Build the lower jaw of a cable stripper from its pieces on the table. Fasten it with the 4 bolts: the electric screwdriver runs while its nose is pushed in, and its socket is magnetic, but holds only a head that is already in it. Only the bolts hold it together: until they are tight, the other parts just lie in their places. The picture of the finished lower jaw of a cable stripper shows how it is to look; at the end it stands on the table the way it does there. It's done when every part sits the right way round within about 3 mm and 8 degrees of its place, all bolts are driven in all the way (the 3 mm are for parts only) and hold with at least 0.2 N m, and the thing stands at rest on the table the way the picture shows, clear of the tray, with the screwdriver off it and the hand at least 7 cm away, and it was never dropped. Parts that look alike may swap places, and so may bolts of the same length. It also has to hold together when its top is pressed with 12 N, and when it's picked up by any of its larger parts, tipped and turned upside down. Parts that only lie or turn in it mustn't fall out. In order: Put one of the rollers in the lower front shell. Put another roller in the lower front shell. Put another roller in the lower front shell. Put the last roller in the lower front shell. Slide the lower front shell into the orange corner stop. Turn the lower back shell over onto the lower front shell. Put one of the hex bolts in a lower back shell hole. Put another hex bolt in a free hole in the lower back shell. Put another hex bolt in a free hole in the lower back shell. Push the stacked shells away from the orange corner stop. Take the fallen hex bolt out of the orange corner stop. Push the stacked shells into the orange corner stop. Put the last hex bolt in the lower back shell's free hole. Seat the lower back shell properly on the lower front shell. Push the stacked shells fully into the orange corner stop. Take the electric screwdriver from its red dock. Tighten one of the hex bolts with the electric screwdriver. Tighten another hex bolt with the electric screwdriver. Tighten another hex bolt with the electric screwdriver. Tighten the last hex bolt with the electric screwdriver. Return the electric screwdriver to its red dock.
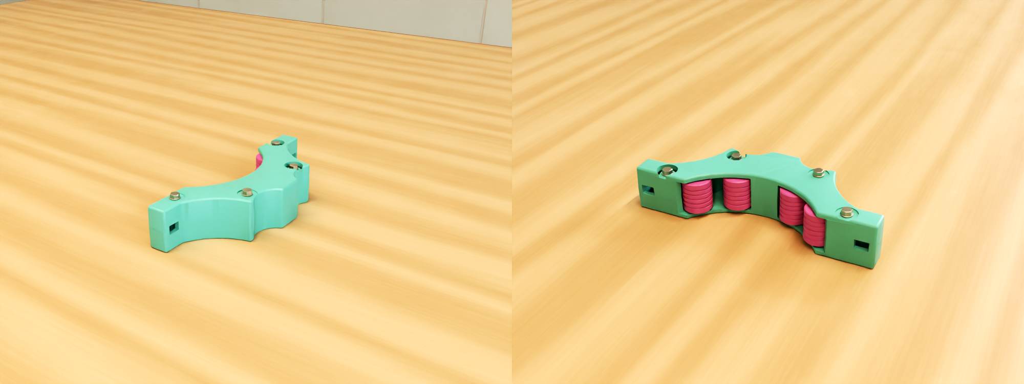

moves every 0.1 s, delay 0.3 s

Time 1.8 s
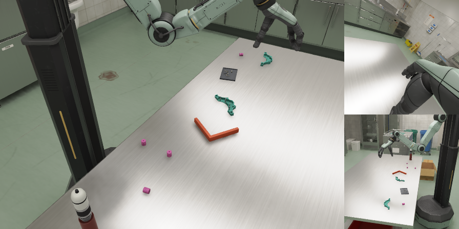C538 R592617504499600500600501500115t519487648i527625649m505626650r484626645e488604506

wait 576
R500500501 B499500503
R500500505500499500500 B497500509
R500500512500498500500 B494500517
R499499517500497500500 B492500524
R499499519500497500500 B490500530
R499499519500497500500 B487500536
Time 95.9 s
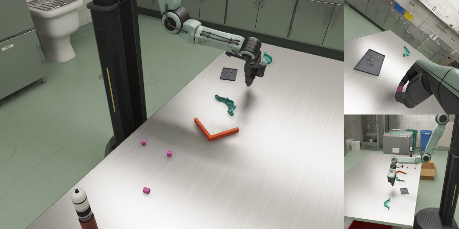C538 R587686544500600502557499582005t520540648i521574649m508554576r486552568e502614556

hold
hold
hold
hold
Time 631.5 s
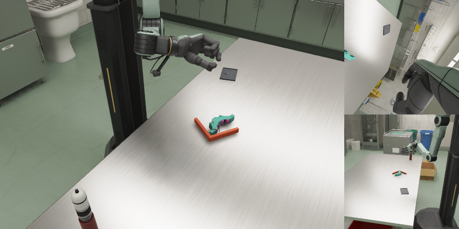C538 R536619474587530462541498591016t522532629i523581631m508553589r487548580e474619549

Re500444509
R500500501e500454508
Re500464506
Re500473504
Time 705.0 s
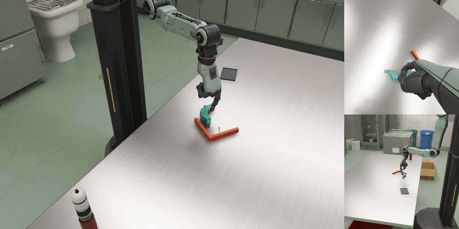C538 R525669501460582540551557436000t541593613i537632645m507549577r487546571e479602565

hold
hold
hold
hold
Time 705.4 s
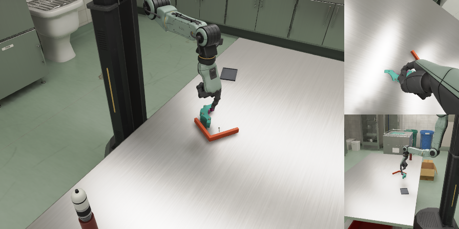C538 R525669501460582540551557436000t541593613i537632645m507549577r487546571e479602565

hold
hold
hold
hold
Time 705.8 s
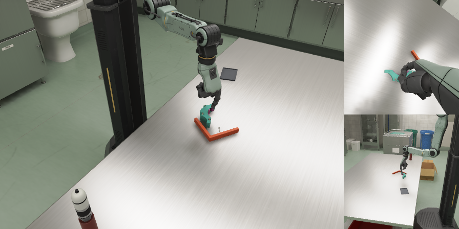C538 R525669501460582540551557436000t541593613i537632645m507549577r487546571e479602565

hold
hold
hold
hold
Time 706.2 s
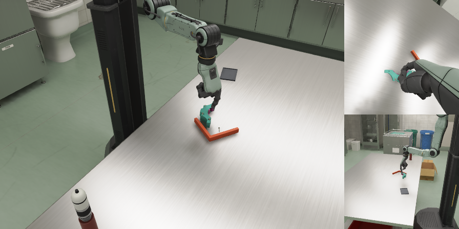C538 R525669501460582540551557436000t541593613i537632645m507549577r487546571e479602565

hold
hold
hold
hold
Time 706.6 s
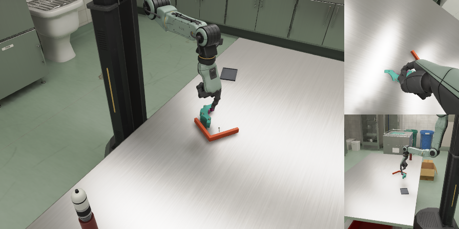C538 R525669501460582540551557436000t541593613i537632645m507549577r487546571e479602565

hold
hold
hold
hold
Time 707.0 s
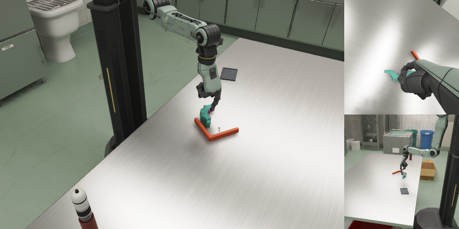C538 R525669501460582540551557436000t541593613i537632645m507549577r487546571e479602565

hold
hold
hold
hold
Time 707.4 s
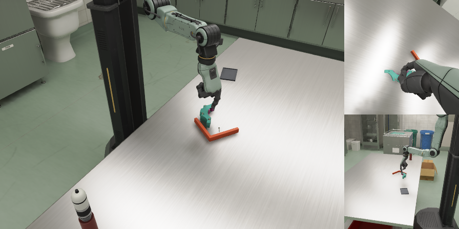C538 R525669501460582540551557436000t541593613i537632645m507549577r487546571e479602565

hold
hold
hold
hold
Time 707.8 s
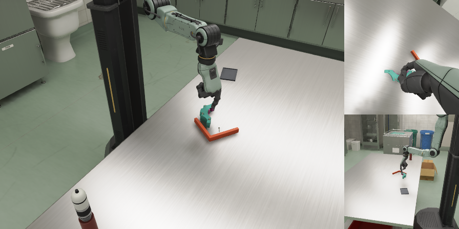C538 R525669501460582540551557436000t541593613i537632645m507549577r487546571e479602565

hold
hold
hold
hold
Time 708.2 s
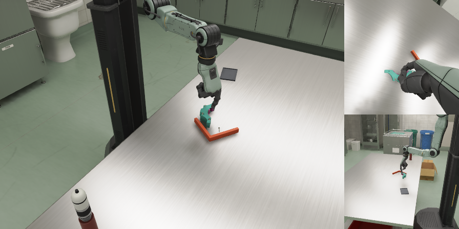C538 R525669501460582540551557436000t541593613i537632645m507549577r487546571e479602565

hold
hold
hold
hold
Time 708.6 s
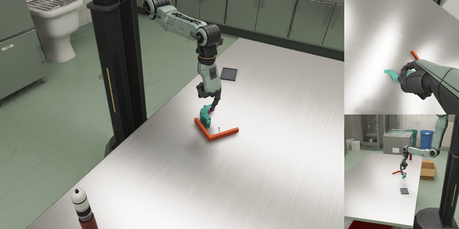C538 R525669501460582540551557436000t541593613i537632645m507549577r487546571e479602565

hold
hold
hold
hold
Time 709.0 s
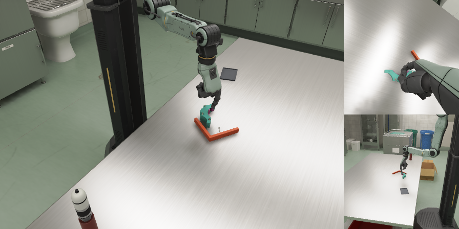C538 R525669501460582540551557436000t541593613i537632645m507549577r487546571e479602565

hold
hold
hold
hold
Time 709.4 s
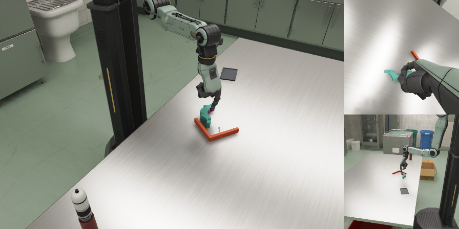C538 R525669501460582540551557436000t541593613i537632645m507549577r487546571e479602565

hold
hold
hold
hold
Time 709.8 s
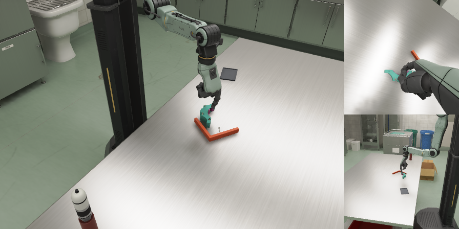C538 R525669501460582540551557436000t541593613i537632645m507549577r487546571e479602565

hold
hold
hold
hold
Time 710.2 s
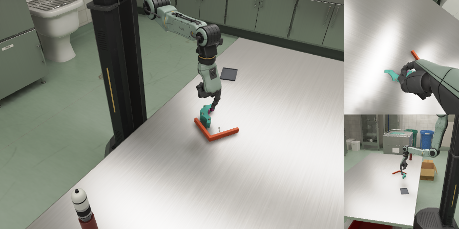C538 R525669501460582540551557436000t541593613i537632645m507549577r487546571e479602565

hold
hold
hold
hold
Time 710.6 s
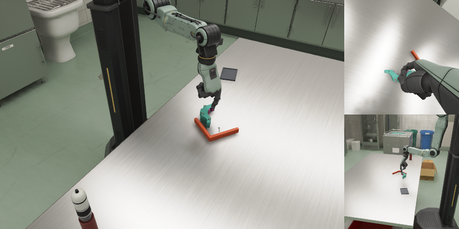C538 R525669501460582540551557436000t541593613i537632645m507549577r487546571e479602565

hold
hold
hold
hold
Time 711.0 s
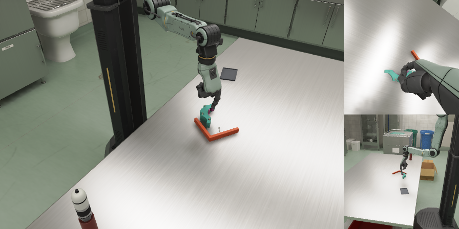C538 R525669501460582540551557436000t541593613i537632645m507549577r487546571e479602565

hold
hold
hold
hold
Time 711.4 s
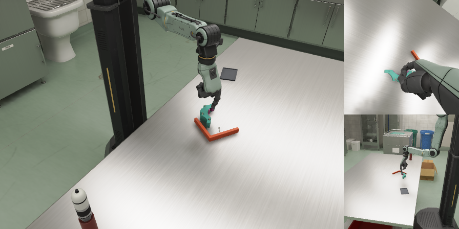C538 R525669501460582540551557436000t541593613i537632645m507549577r487546571e479602565

hold
hold
hold
hold
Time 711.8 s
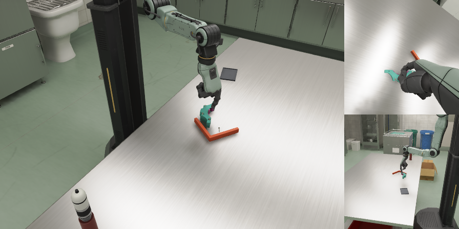C538 R525669501460582540551557436000t541593613i537632645m507549577r487546571e479602565

hold
hold
hold
hold
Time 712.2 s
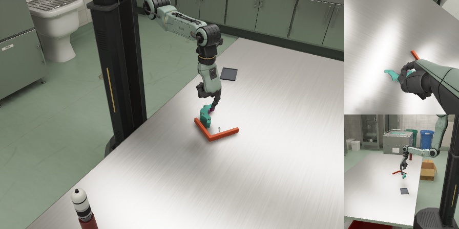C538 R525669501460582540551557436000t541593613i537632645m507549577r487546571e479602565

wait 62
R500500500500501500500
R501500499499503500500
R504501499497505500500
R506502498495508500500
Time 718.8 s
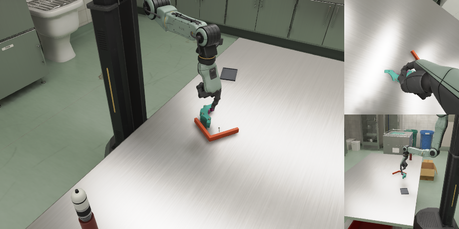C538 R525669501460582540551557435000t541593613i537632645m507549577r487546571e479602565

R508503497493511499500
R509504497492514499500
R509504497491515500500
R509503496491515501500
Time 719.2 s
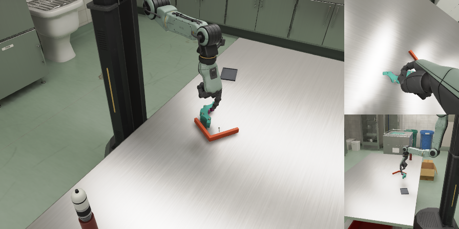C538 R527670500463584540546554429000t541593613i537632645m507549577r487546571e479602566

R509503496491515502500
R510503496491514502500
R510503497492514502500
R510503497492515503500
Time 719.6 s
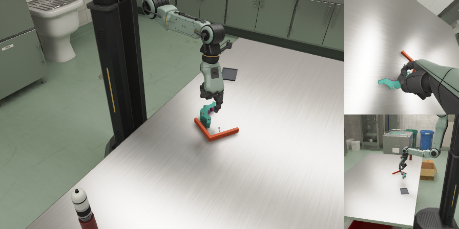C538 R531672499472589536528544415000t541593613i537632645m507549577r487546571e478602568

R510504496492515504500
R510504496492515504500
R510504497493515505500
R510504497493514505500
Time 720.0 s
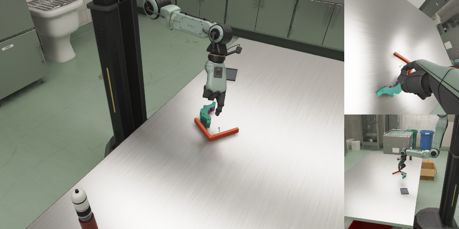C538 R536674496476592530503531405000t541593613i537632645m507549577r487546571e482602566

R510504496494514505500
R509505496495514506500
R508505497495513505500
R506506498496510504500
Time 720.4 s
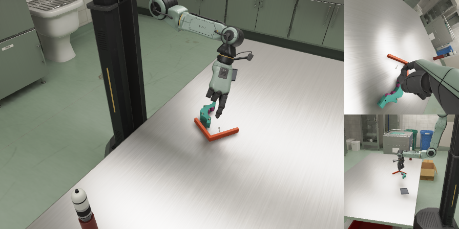C538 R540676495475594525479520404000t541593613i537632645m507549577r487546571e490600561

R504507499498507503500
R503506499
R501504500500501500500
hold
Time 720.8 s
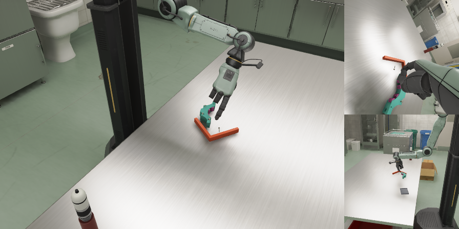C538 R543678493473593523461511409000t541593613i537632645m507549577r487546571e498598556

hold
hold
hold
hold
hold
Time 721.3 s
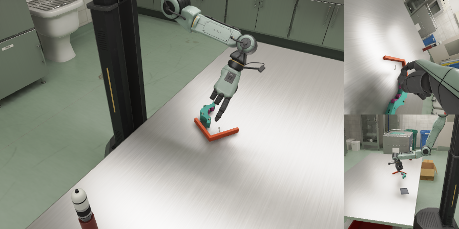C538 R544680493473593524459511409000t541593613i537632645m507549577r487546571e499598556

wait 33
R500501500
R499504500
R497508500
R495513501
R495515501
R495513501
R496510502
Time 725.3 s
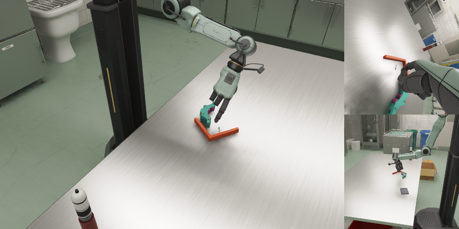C538 R543682493473593524459511409000t541593613i537632645m507549577r487546571e499597556

R494506503
R493503505
R491501507
R489500509
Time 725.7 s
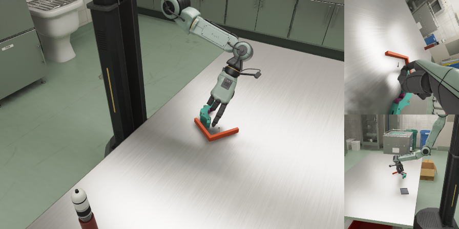C538 R541688494473593524459511409000t541593613i537632645m507549577r487546571e498598556

R490500509i499499500
R493498507
R499494504
R503489501
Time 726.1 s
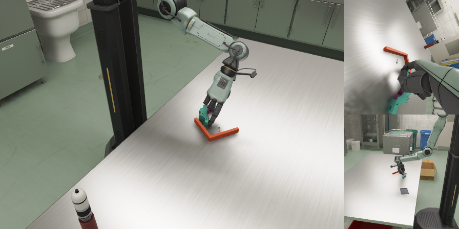C538 R537688497473593523459511409000t541593613i538632645m507549577r487546571e493599560

R505482500500500501500
R505478500
R504481499
R503487499
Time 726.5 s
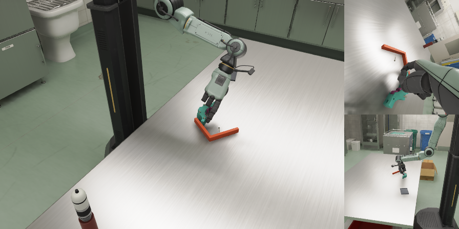C538 R536684498473593523459511409000t541593613i537632645m507549577r487546571e492600561

R502494499
hold
R500500500
hold
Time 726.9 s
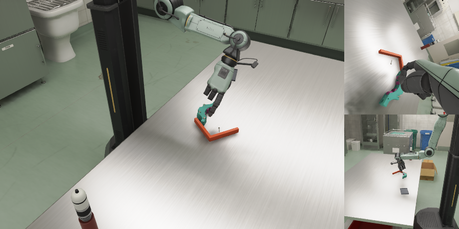C538 R538677498473593523459510409000t541593613i537632645m507549577r487546571e492600561

hold
hold
hold
hold
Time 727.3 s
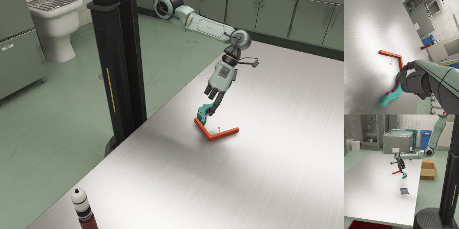C538 R538677498472593523459511409000t541593613i537632645m507549577r487546571e492600561

hold
hold
hold
hold
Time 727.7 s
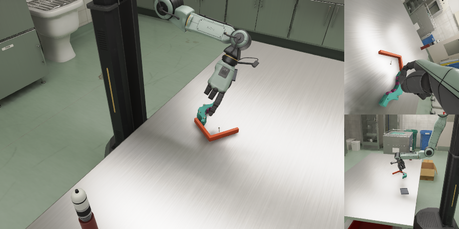C538 R538677498472593523459511409000t541593613i537632645m507549577r487546571e492600561

hold
hold
hold
hold
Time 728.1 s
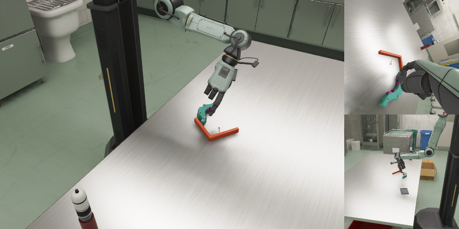C538 R538677498472593523459511409000t541593613i537632645m507549577r487546571e492600561

hold
hold
hold
hold
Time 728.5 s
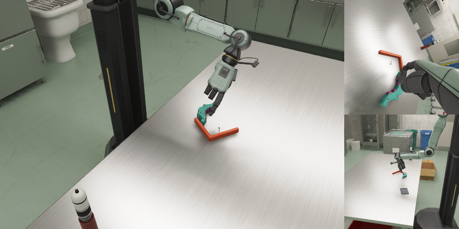C538 R538677498472593523459511409000t541593613i537632645m507549577r487546571e492600561

hold
hold
hold
hold
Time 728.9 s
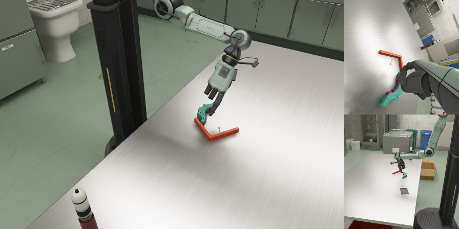C538 R538677498472593523459511409000t541593613i537632645m507549577r487546571e492600561

hold
hold
hold
hold
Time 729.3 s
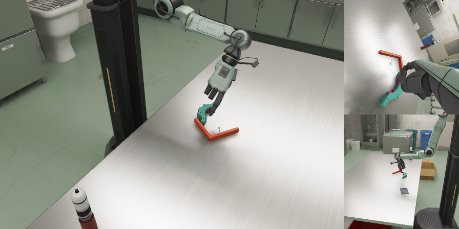C538 R538677498472593523459511409000t541593613i537632645m507549577r487546571e492600561

hold
hold
hold
hold
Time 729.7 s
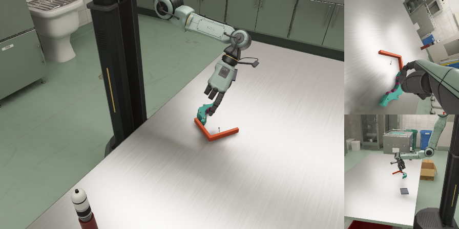C538 R538677498472593523459511409000t541593613i537632645m507549577r487546571e492600561

hold
hold
hold
hold
